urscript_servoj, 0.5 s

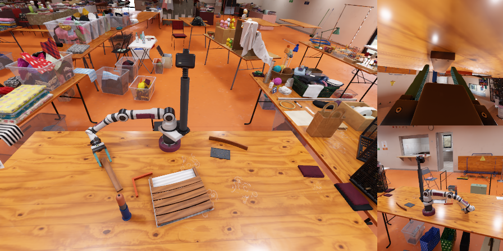R joints 43 84 42 8 115 5, 438 -167 25, 15 84 -52, -98 18 0, 56. Camera 667 728 979, -61 -50 -62, -66 75 5
servoj([0.7482, 1.4670, 0.7278, 0.1381, 2.0012, 0.0877])
rq_move(75)

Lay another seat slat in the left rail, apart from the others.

servoj([0.8056, 1.1904, 1.3830, 0.6570, 1.6485, -0.2287])
rq_move(22)
